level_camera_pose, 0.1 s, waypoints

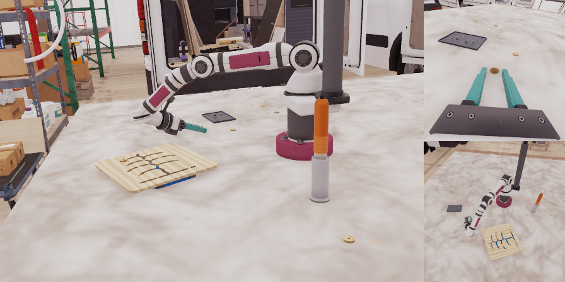R -71 431 1480, 76 39 52, 56 1 -83, 36. Camera 443, -2 31 95, 100 6 0
R482608620576539552556501417036

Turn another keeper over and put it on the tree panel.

R482607620575542551556500417036
